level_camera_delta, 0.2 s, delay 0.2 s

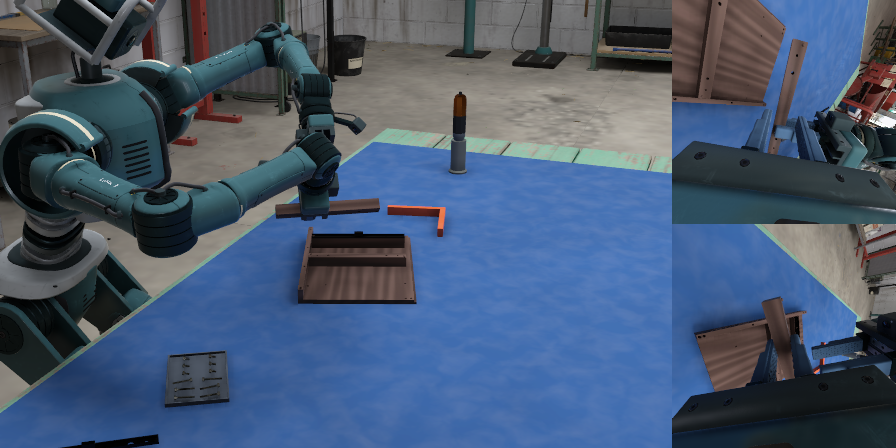R -60 586 1567, -12 70 70, -10 -71 69, 20. L -29 555 1611, 10 71 -70, 11 -71 -70, 34. Base. Camera 747, -1 37 93, 100 1 0

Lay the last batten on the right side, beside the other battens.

R500500500500500500480 L503522480501499500500 B500500500
